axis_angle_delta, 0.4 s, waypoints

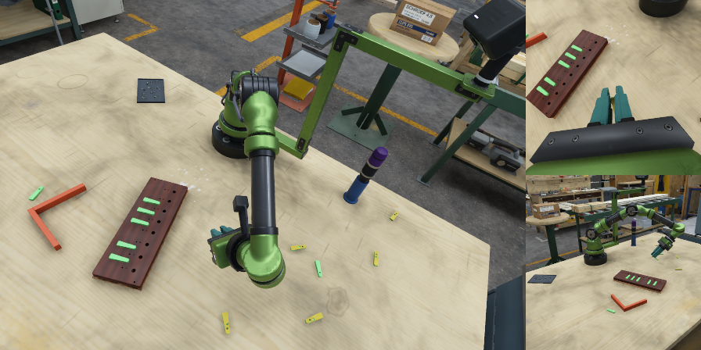R 369 207 863, -34 -61 -72, -87 49 0, 12. Camera 654 378 1460, -62 -24 -74, -53 83 18

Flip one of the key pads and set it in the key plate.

position: 3.1 -0.9 -2.2; rotation: -0.70 0.22 0.68 33.2; gripper: 0.9
